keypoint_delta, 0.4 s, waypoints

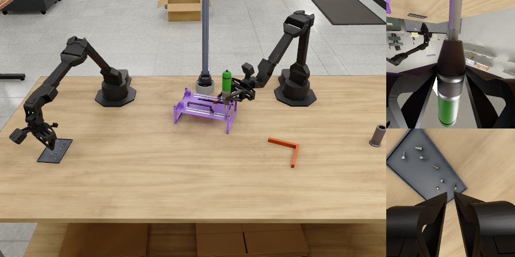R -587 895 991, 5 100 0, 75 -4 -66, 11. L 127 764 1165, -81 -3 -58, 58 -2 -81, 36. Camera 956, -1 63 78, 100 1 0

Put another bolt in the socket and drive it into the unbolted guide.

R484524511483499505490502498 L500500500494501509506500492
